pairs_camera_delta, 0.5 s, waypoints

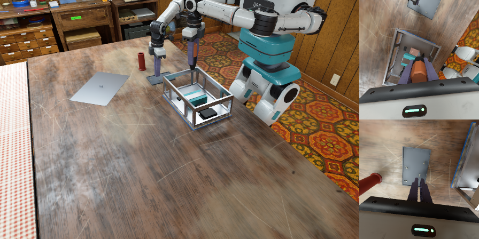R -127 -261 1401, -6 77 63, 42 59 -69, 8. L 64 -286 1190, 0 76 65, 51 -56 65, 34. Base. Camera 1522, 0 -76 -65

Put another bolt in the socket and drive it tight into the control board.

R: position x=+0 y=+0 z=+0 grip=+1 | L: position x=+0 y=+21 z=+20 rotation rx=-0.5 ry=+0.0 rz=+0.0 grip=-10 | base forward=+0 left=+0 turn_left=+0.0
